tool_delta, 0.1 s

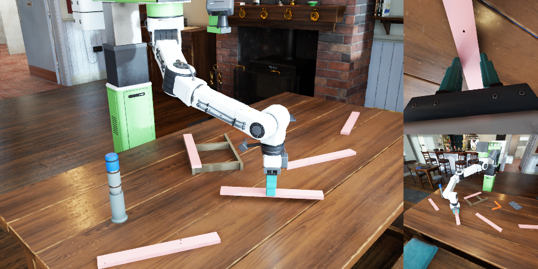R 193 586 1033, 0 100 1, 15 -1 99, 34. Base. Camera 625, -1 36 93, 100 3 0

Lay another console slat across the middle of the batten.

R500499472500500500466 B500500500
